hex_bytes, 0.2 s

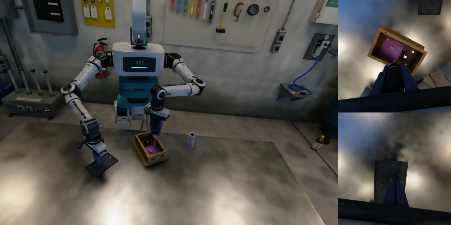R -313 840 701, 0 100 0, -76 0 64, 2. L -13 704 836, 0 100 1, -89 0 45, 34. Base. Camera 855, 5 56 83, 100 -9 0

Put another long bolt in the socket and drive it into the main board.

800800800800800800FFF800800800800800800CF8800800800
